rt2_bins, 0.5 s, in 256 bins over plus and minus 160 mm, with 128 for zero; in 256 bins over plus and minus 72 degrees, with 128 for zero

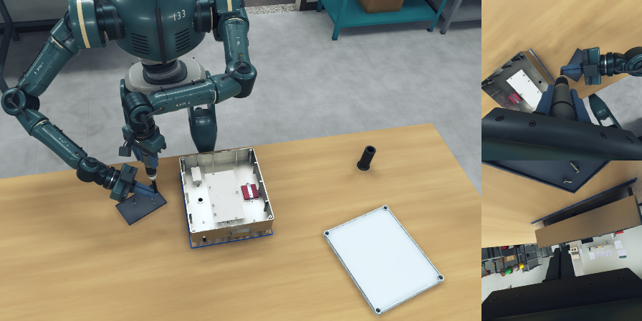R 466 -90 881, 32 86 -41, -94 35 0, 2. L 469 -80 1055, 1 0 -100, -72 -70 -1, 30. Base. Camera 1213 -8 1978, -60 16 -79, 20 98 4

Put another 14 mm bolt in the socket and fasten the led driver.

0 128 128 128 128 128 128 255 128 128 124 128 127 191 255 128 128 128
